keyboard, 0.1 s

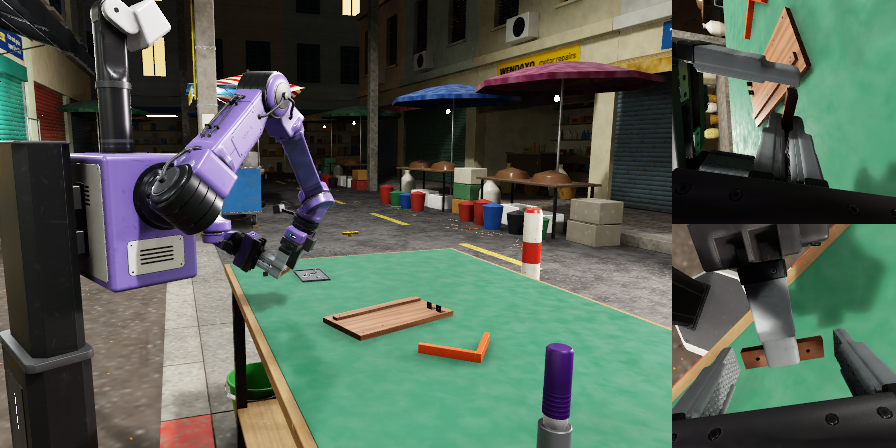R -141 321 1320, -43 89 14, 30 0 95, 93. L -150 326 1322, 85 46 -27, -44 89 13, 8. Base. Camera 1203, 0 15 99, 100 0 0

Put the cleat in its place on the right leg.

R> x40 L> x8
